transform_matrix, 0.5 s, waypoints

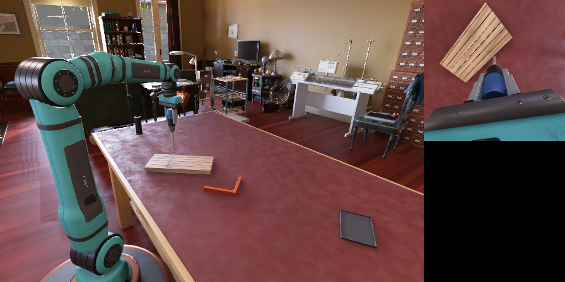R 589 -9 211, 0 0 -100, 25 97 0, 35. Base. Camera -397 -641 578, 85 36 -38, 39 -92 0
matrix: -0.969 0.245 0.000 0.589 0.245 0.969 0.005 -0.009 0.001 0.005 -1.000 0.211; gripper: 0.035
base: 0.000 0.000 0.000

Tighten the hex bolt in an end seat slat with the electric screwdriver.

matrix: -0.970 0.245 -0.001 0.588 0.245 0.970 0.003 -0.011 0.001 0.003 -1.000 0.197; gripper: 0.026
